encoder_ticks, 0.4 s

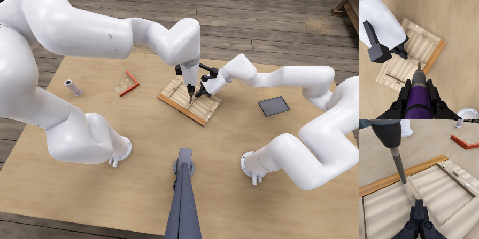R joints 126 -76 -109 129 -28 42 -87, 399 -41 50, -41 71 -57, 86 50 0, 0. L joints 60 -11 -12 133 2 52 -43, 336 7 206, 1 -11 -99, -100 0 -1, 29. Camera -100 7 785, 41 5 -91, 12 -99 0
3482,1185,811,3519,1735,2528,1055,0,2728,1926,1916,3564,2073,2644,1561,29

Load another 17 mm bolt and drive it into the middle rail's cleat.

3482,1185,810,3519,1734,2527,1055,0,2728,1922,1917,3562,2074,2651,1562,0
